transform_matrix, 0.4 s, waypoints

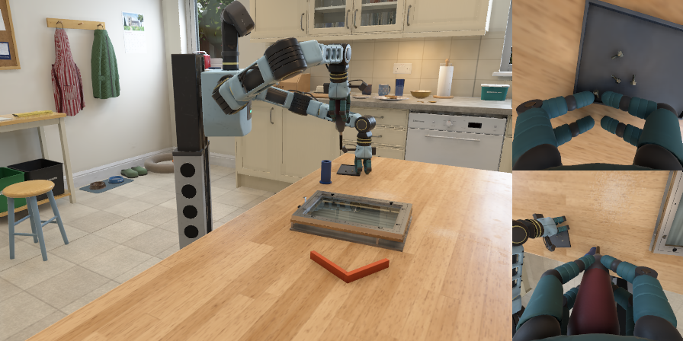R 445 -125 276, 12 23 -96, -36 -89 -26, 6, tips 19 -11 129, 19 12 128, -19 10 128, -19 -11 129. L 587 94 -5, 0 0 -100, 9 100 0, 8, tips 19 12 109, 19 -12 109, -19 -12 109, -19 12 109. Base. Camera 198 -1501 485, -4 96 -28, 100 3 -1
right matrix: 0.925 -0.361 0.120 0.445 -0.380 -0.895 0.234 -0.125 0.023 -0.262 -0.965 0.276; gripper: 0.006; thumb: 0.019 -0.011 0.129; index: 0.019 0.012 0.128; middle: -0.019 0.010 0.128; ring: -0.019 -0.011 0.129
left matrix: -0.996 0.088 0.004 0.587 0.088 0.996 0.000 0.094 -0.004 0.000 -1.000 -0.005; gripper: 0.008; thumb: 0.019 0.012 0.109; index: 0.019 -0.012 0.109; middle: -0.019 -0.012 0.109; ring: -0.019 0.012 0.109
base: 0.000 0.000 0.000

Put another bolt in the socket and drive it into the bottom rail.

right matrix: 0.926 -0.358 0.119 0.445 -0.376 -0.896 0.236 -0.125 0.022 -0.264 -0.964 0.277; gripper: 0.000; thumb: 0.017 0.000 0.124; index: 0.022 -0.007 0.119; middle: -0.015 -0.004 0.121; ring: -0.016 0.008 0.119
left matrix: -0.996 0.088 0.007 0.587 0.088 0.996 -0.001 0.094 -0.007 0.000 -1.000 -0.006; gripper: 0.010; thumb: 0.019 0.011 0.111; index: 0.019 -0.011 0.111; middle: -0.019 -0.009 0.109; ring: -0.019 0.009 0.109
